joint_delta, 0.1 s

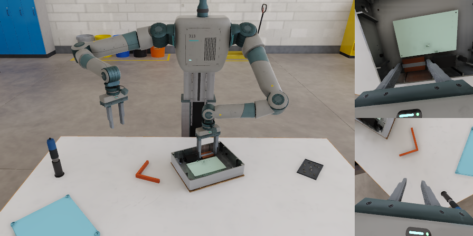R joints 45 77 -58 124 -105 85 -1, 432 -441 258, 0 0 -100, 71 -70 0, 50. L joints 49 21 -99 111 45 -85 120, 366 28 35, 0 1 -100, 40 -92 -1, 88. Torso joints 874. Base. Camera 1604 -110 896, -89 -2 -46, -2 100 -1

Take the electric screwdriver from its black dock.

L510502509524512480509500 B500500500
